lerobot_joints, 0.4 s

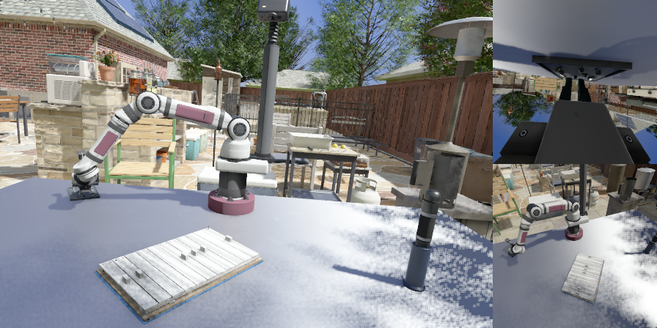R joints 71 71 75 -100 70 -59, -25 -556 22, -74 -44 -50, 51 -86 0, 11. Camera 1064 57 396, -98 -1 -21, -3 100 7
{"j1.pos": 70.9, "j2.pos": 71.2, "j3.pos": 74.7, "j4.pos": -100.1, "j5.pos": 69.8, "j6.pos": -58.9, "grip.pos": 14}

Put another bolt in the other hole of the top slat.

{"j1.pos": 71.1, "j2.pos": 72.1, "j3.pos": 74.4, "j4.pos": -100.9, "j5.pos": 69.2, "j6.pos": -58.0, "grip.pos": 14}
